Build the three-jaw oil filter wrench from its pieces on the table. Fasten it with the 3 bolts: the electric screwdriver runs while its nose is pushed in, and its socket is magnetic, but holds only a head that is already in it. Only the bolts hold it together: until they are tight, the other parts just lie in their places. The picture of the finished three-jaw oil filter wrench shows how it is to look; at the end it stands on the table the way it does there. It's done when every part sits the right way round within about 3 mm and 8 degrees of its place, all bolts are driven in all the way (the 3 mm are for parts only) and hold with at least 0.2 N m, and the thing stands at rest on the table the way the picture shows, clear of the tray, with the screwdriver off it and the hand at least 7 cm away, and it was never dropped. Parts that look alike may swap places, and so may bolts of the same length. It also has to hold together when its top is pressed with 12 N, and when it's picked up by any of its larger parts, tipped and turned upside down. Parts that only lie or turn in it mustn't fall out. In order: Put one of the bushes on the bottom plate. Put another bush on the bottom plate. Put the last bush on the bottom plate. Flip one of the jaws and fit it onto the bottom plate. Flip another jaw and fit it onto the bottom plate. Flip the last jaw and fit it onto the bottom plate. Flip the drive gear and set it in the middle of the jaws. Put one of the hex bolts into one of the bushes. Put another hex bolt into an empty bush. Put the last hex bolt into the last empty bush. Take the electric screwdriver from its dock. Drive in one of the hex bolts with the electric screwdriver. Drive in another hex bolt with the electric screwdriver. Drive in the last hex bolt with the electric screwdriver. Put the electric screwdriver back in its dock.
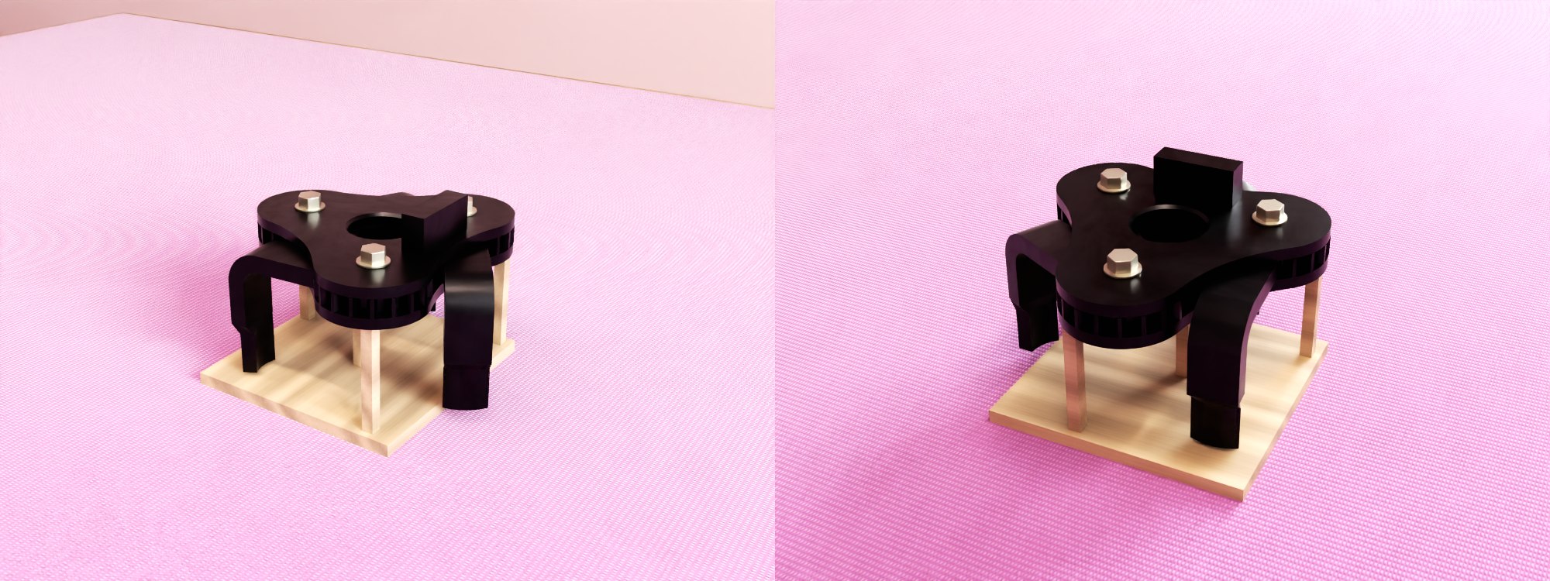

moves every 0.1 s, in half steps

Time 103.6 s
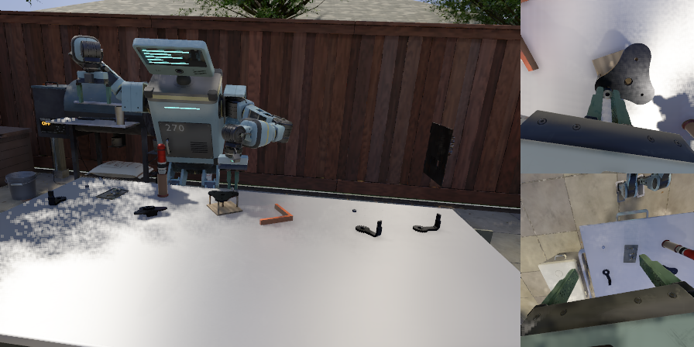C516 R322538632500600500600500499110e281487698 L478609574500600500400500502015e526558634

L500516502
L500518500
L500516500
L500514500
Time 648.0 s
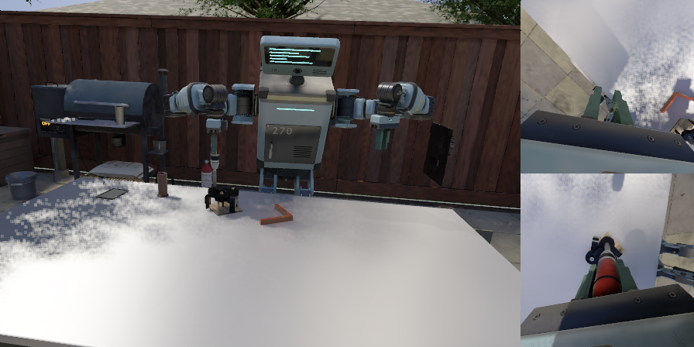C516 R461574574500600500501500600033e410536629 L622565583500600500414500450021e679527632

hold
hold
hold
R500512500
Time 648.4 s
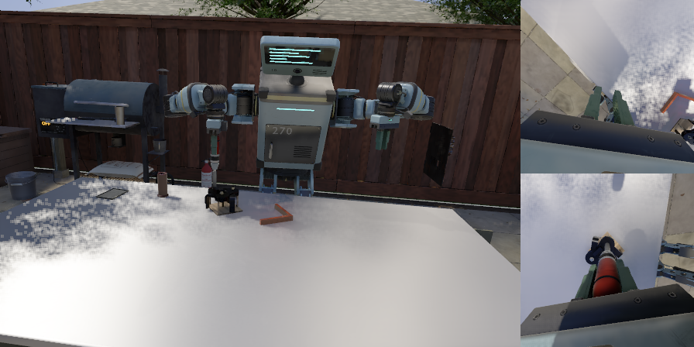C516 R461574574500600500501500600033e410537629 L622565583500600500414500450021e679527632

hold
hold
R500512500
hold
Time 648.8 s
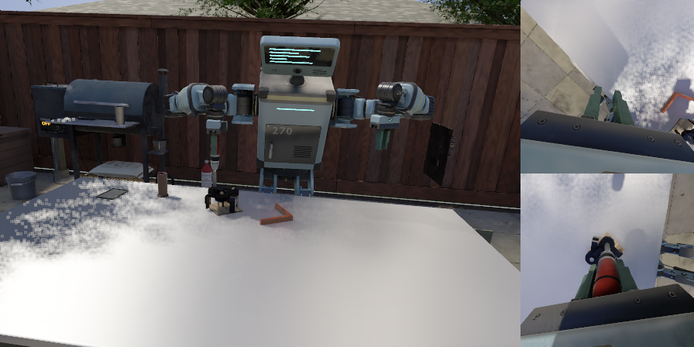C516 R461575574500600500501500600033e410537629 L622565583500600500414500450021e679527632

hold
R500512500
hold
R500512500
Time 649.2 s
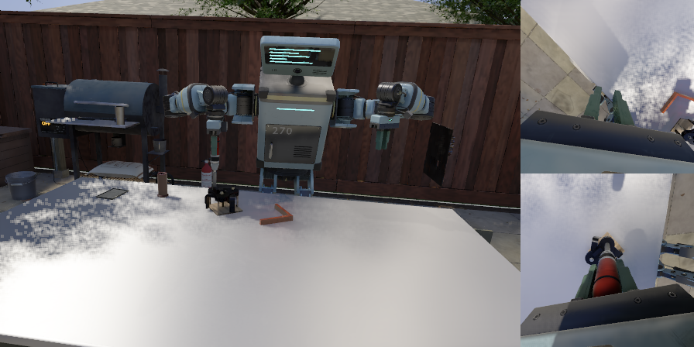C516 R461575574500600500500500600033e410537629 L622565583500600500414500450021e679527632

hold
hold
hold
R500514500
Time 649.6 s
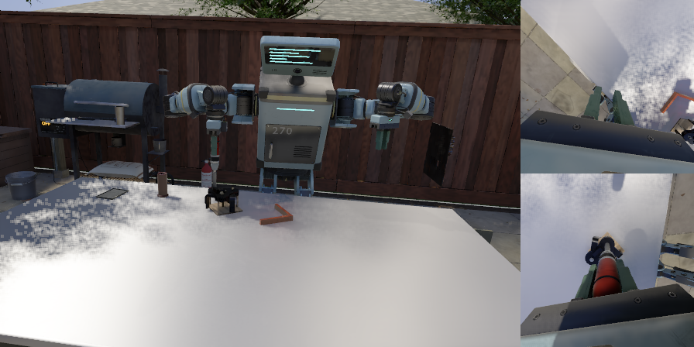C516 R461575574500600500501500600033e410537629 L622565583500600500414500450021e679527632

hold
hold
R502512498
hold
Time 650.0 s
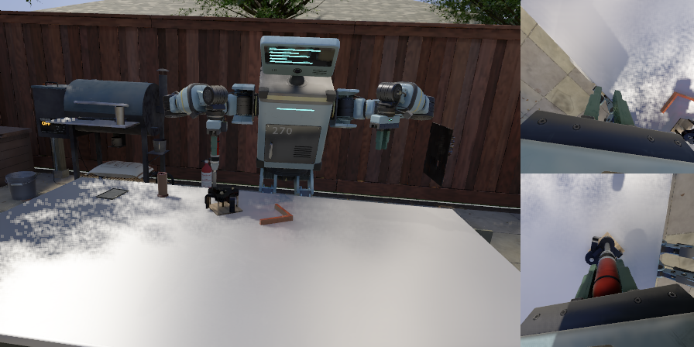C516 R461575574500600501501499600033e410537629 L622565583500600500414500450021e679527632

hold
R500512500
hold
Re519596486
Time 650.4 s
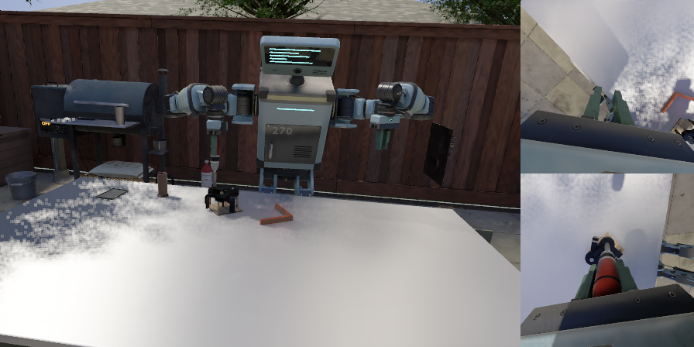C516 R461575574500600500501500600033e410537629 L622565583500600500414500450021e679527632

hold
hold
hold
hold
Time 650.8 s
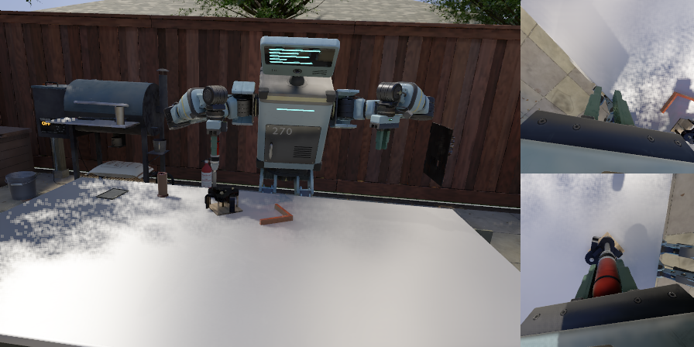C516 R461575574500600500501500600033e413548627 L622565583500600500414500450021e679527632

hold
hold
hold
hold
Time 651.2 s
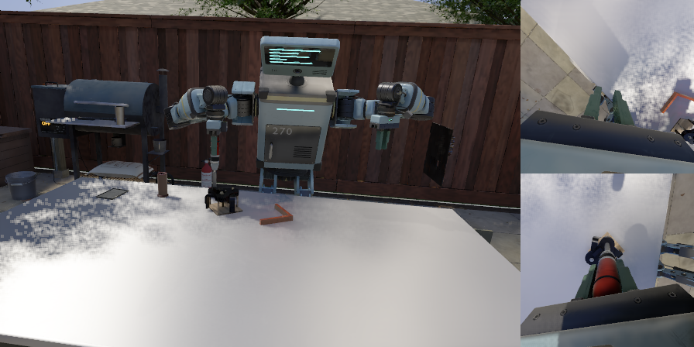C516 R461575574500600500501500600033e413548627 L622565583500600500414500450021e679527632

hold
hold
hold
hold
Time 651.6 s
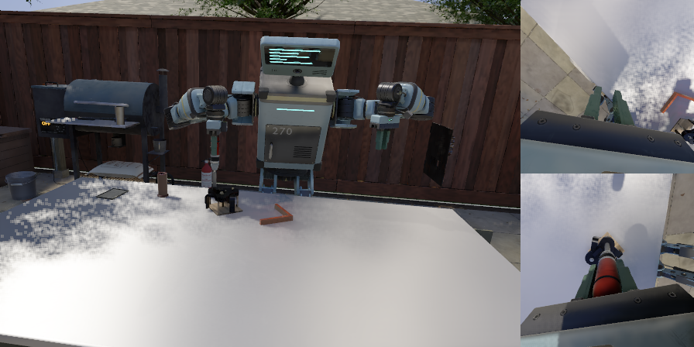C516 R461575574500600500501500600033e413548627 L622565583500600500414500450021e679527632

hold
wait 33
R500508500
R500502498e496492502
R502486498e496478500
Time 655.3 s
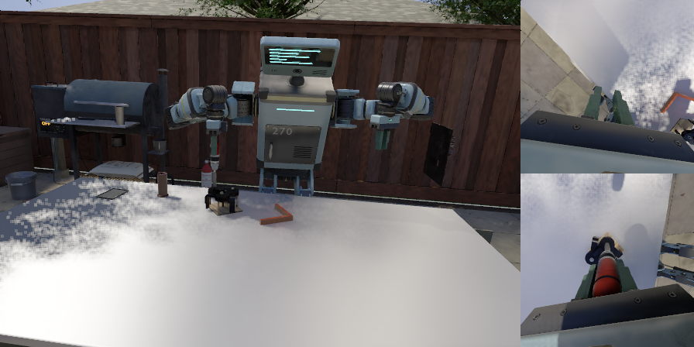C516 R461575574500600501501499600033e412547627 L622565582500600500414500450021e679527632

R502468498e498468496
R511454485e506460483
R521448466498498498500e519454468
R527458449e530452461
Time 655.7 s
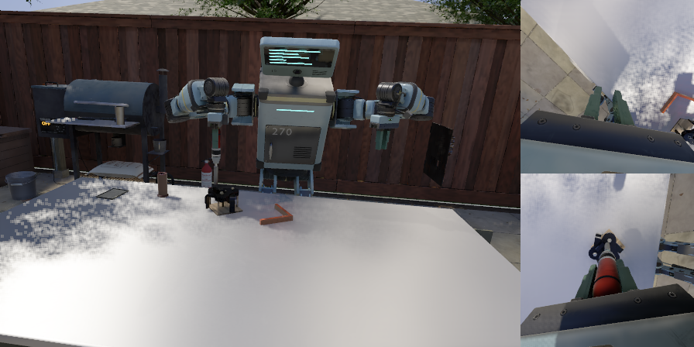C516 R463567570501600500500500600033e414539623 L622565582500600500414500450021e679528632

R531476443e534456461
R527498449e527464469
R519520464
R510520479
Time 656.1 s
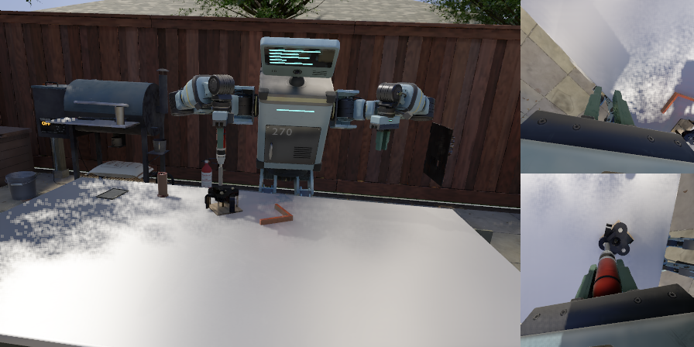C516 R468566559501600500500500600033e420533616 L622565582500600500414500450021e679528632

R505518491
R502512498
R500504500
hold
hold
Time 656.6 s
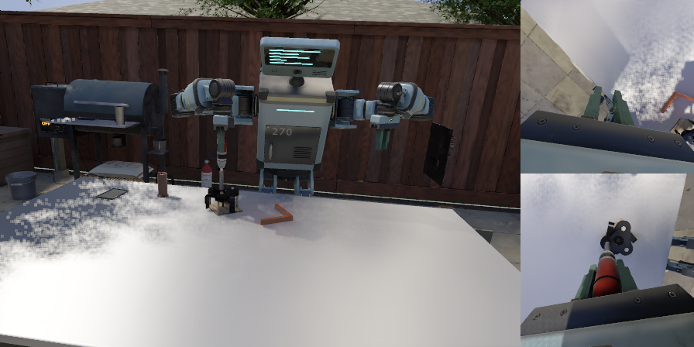C516 R469569558501600500500500600033e421534615 L622565582500600500414500450021e679528632

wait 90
R502500500
R504504500
R504506502
R504506502
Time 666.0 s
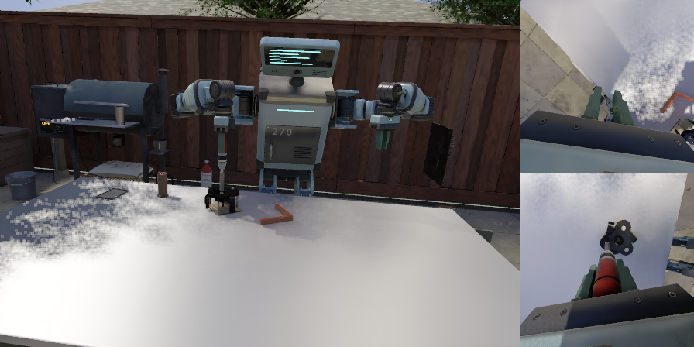C516 R469570558501600500500500600033e421535615 L622565582500600500414500450021e679528632

R502504502
R502500500
hold
hold
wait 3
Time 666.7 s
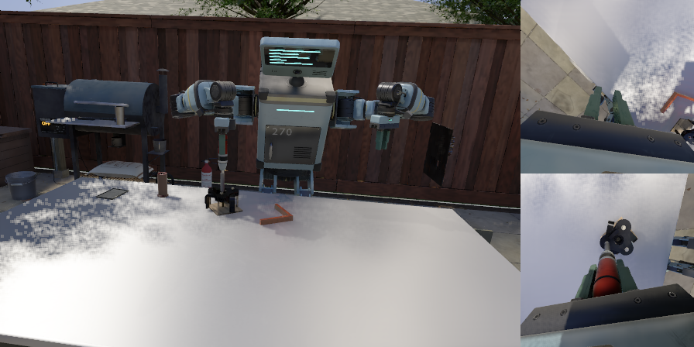C516 R470570558501600500500500600033e421535615 L622565582500600500414500450021e679528632

hold
hold
hold
hold
hold
hold
hold
hold
hold
hold
hold
hold
hold
hold
hold
hold
hold
hold
hold
hold
hold
hold
hold
hold
hold
hold
hold
hold
hold
hold
hold
hold
hold
hold
hold
hold
hold
hold
hold
hold
hold
hold
hold
hold
hold
hold
hold
hold
hold
hold
hold
hold
hold
hold
hold
hold
hold
hold
hold
hold
hold
hold
hold
hold
hold
hold
hold
hold
hold
hold
hold
hold
hold
hold
hold
hold
hold
hold
hold
hold
hold
hold
hold
hold
hold
hold
hold
hold
hold
hold
hold
R498498500
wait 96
R500502500
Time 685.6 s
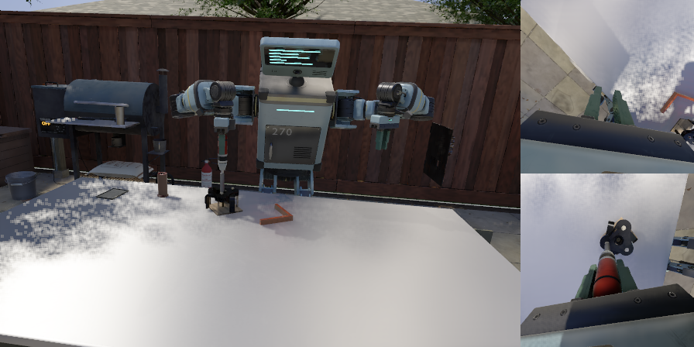C516 R470570558501600500500500600033e421535615 L622565582500600500414500450021e679528632

R500506500
R500510500
R500512500
R500516500
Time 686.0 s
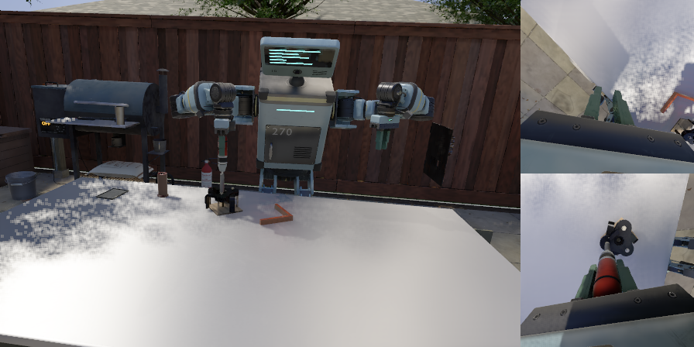C516 R470572558501600500500500600033e421535615 L622565583500600500414500450021e679528632

R500514500
hold
R500512502
R502514500
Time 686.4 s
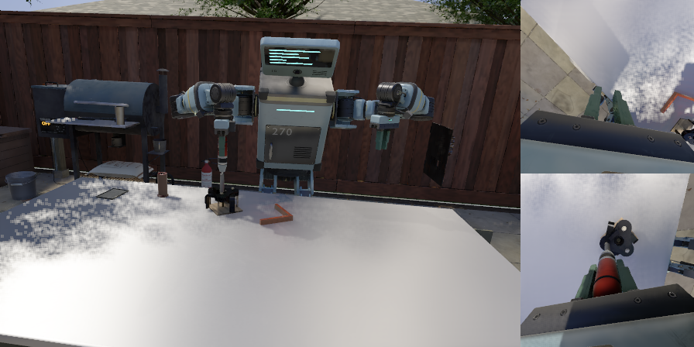C516 R470572558501600499500501600033e421536615 L622565583500600500414500450021e679528632

hold
hold
hold
hold
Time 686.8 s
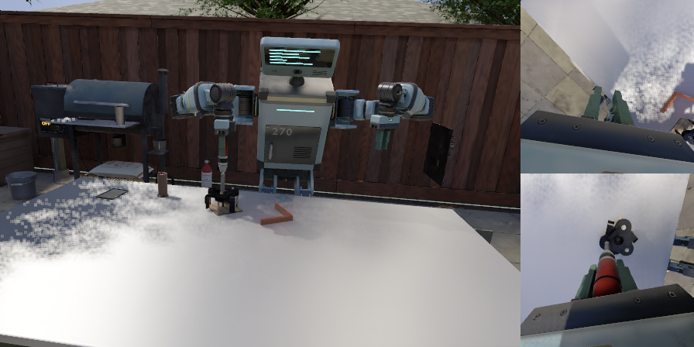C516 R470572558501600499500501600033e421536615 L622565583500600500414500450021e679528632

hold
hold
R506514501
hold
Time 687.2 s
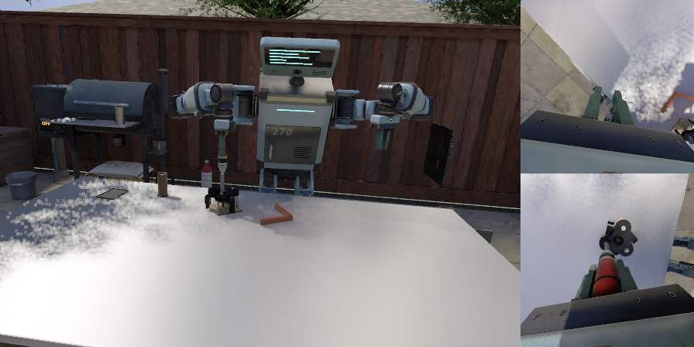C516 R470572558501600500500500600033e421536615 L622565583500600500414500450021e679528632

hold
hold
R502516502
hold
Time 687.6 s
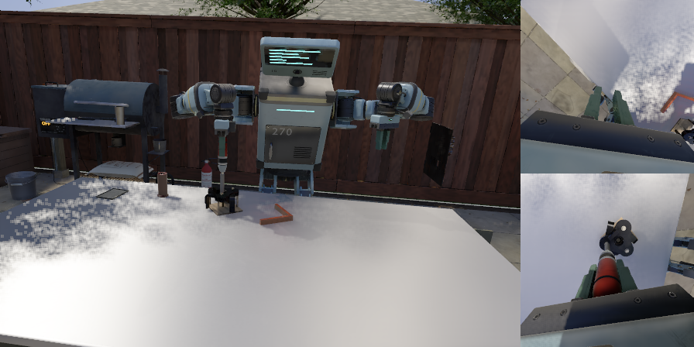C516 R470572558501600499500501600033e421536615 L622565583500600500414500450021e679528632

R500514498
hold
hold
R500514498
